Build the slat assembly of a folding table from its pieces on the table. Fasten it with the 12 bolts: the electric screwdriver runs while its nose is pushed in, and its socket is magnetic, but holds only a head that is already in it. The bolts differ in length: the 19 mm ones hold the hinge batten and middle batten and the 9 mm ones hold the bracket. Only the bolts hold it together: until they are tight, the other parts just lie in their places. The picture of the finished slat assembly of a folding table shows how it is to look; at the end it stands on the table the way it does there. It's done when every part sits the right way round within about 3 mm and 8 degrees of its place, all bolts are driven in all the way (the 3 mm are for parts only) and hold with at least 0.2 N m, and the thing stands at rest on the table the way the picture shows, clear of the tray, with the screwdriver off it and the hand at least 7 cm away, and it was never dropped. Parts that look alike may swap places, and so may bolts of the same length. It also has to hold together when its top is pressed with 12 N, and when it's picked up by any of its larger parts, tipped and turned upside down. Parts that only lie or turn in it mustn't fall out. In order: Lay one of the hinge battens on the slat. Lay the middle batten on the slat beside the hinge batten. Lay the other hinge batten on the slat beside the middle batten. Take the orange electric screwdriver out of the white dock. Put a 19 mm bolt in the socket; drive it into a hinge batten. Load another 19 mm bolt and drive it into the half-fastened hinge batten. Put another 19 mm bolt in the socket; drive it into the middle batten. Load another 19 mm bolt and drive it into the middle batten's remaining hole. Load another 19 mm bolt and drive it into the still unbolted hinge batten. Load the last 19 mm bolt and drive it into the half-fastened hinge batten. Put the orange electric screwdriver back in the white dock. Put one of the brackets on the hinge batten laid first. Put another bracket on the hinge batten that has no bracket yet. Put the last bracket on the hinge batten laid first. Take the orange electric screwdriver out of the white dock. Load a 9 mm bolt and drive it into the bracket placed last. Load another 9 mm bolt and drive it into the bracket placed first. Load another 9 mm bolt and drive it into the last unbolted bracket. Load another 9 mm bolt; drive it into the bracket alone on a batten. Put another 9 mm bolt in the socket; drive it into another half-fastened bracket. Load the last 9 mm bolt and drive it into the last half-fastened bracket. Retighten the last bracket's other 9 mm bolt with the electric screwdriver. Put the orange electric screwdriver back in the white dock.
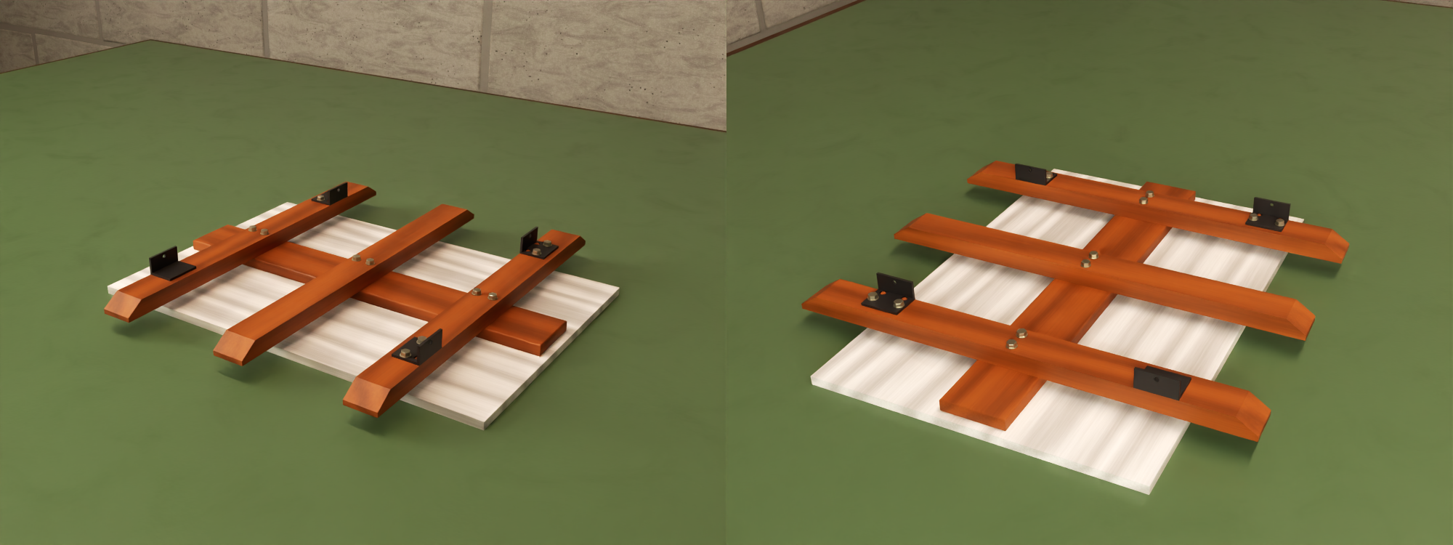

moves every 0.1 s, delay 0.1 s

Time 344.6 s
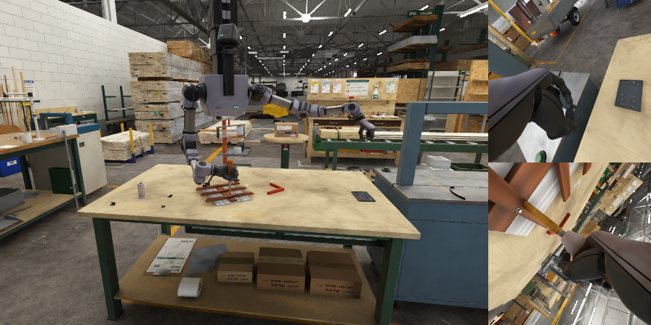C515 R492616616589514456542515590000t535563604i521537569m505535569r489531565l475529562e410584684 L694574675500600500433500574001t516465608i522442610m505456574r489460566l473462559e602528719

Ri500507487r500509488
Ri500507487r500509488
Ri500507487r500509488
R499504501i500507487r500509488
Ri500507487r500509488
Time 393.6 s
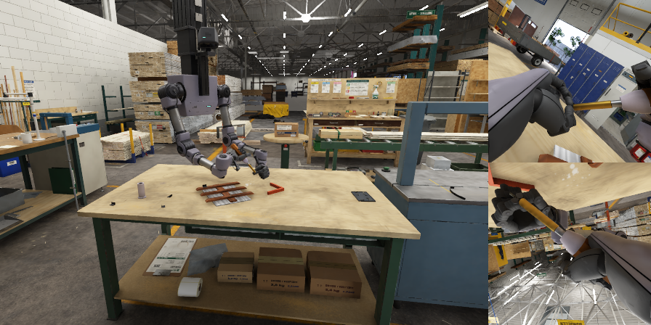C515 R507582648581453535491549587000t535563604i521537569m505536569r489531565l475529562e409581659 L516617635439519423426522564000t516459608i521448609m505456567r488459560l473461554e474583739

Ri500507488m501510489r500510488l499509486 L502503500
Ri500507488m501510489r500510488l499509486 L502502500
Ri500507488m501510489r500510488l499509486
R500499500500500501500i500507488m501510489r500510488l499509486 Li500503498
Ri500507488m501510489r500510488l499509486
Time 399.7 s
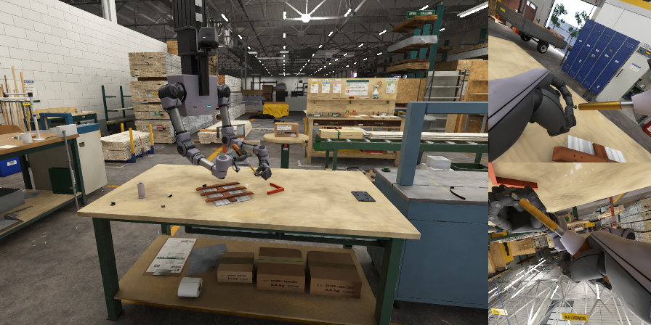C515 R509583646583450527497544590000t535563604i521537569m505536569r489531565l475529562e409581660 L518620634440539430427509568000t516459608i521448609m505456567r488459560l473461554e472582735

R501498495507509498500i500507488m501510489r500510488l499509486 L497501502502481504500
Ri500507489m501510489r500510488l499509486 L500500500501490502500
Ri500507489m501510489r500510488l499509486
Ri500507489m501510489r500510488l499509486
Ri500507488m501510489r500510488l499509486
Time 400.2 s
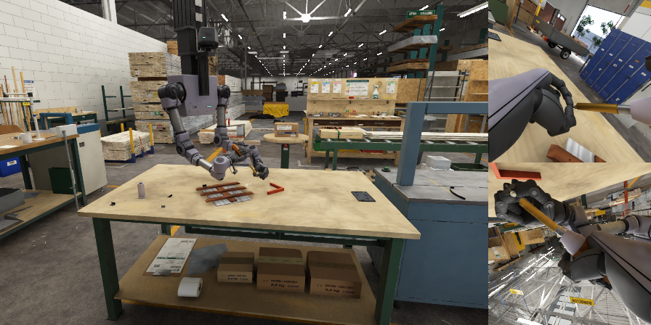C515 R509582644583446515507536593000t535563604i521537569m505536569r489531565l475529562e407582664 L518621634454538420414504551000t516459608i521448609m505456567r488459560l473461554e458583736

Ri500507488m501510489r500510488l499509486
Ri500507488m501510489r500510488l499509486 L500500500
Ri500507489m501510489r500510488l499509486
Ri500507489m501510489r500510488l499509486
Ri500507489m501510489r500510488l499509486
Ri500507488m501510489r500510488l499509486 Lt500497498
Ri500507488m501510489r500510488l499509486 L500499500
Ri500507488m501510489r500510488l499509486 L499497500
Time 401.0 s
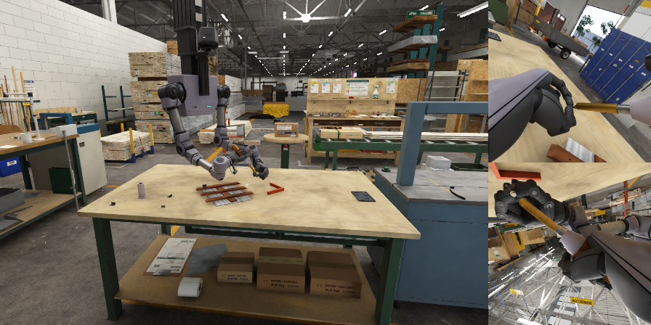C515 R509582645583446515507536593000t535563604i521537569m505536569r489531565l475529562e407582664 L518621635454538420414504551000t516459608i521448609m505456567r488459560l473461554e458583736

Ri500507489m501510489r500510488l499509486 L498496500
Ri500507489m501510489r500510488l499509486
Ri500507489m501510489r500510488l499509486 L500499499
Ri500507488m501510489r500510488l499509486 L501498499
Ri500507488m501510489r500510488l499509486 L500498499503499503500
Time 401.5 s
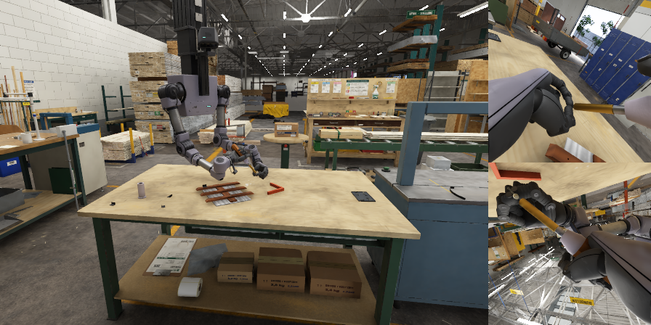C515 R509582645583446515507536593000t535563604i521537569m505536569r489531565l475529562e407582664 L517620635454538420414504551000t515459607i521448609m505456567r488459560l473461554e457583736

Ri500507488m501510489r500510488l499509486 L499499500506497508500
Ri500507489m501510489r500510488l499509486 L499500501505497508500
Ri500507489m501510489r500510488l499509486 Lt502497499
Ri500507489m501510489r500510488l499509486
Ri500507488m501510489r500510488l499509486 L500500500
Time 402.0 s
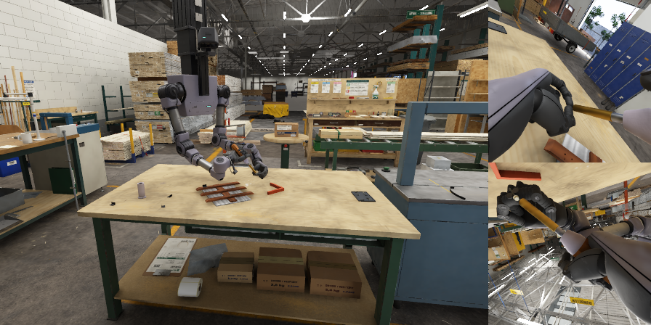C515 R509582645583446515507536593000t535563604i521537569m505536569r489531565l475529562e407582664 L517619635453539420413494548000t515459607i521448609m505456567r488459560l473461554e455583734

Ri500507488m501510489r500510488l499509486
Ri500507488m501510489r500510488l499509486
Ri500507489m501510489r500510488l499509486
Ri500507489m501510489r500510488l499509486
R500500501499498501500i500507489m501510489r500510488l499509486 L501501499500502499500
R500500503495494502500i500507488m501510489r500510488l499509486 L503503498498507497500
R500501504492490503500i500507488m501510489r500510488l499509487 L505504497496514495500
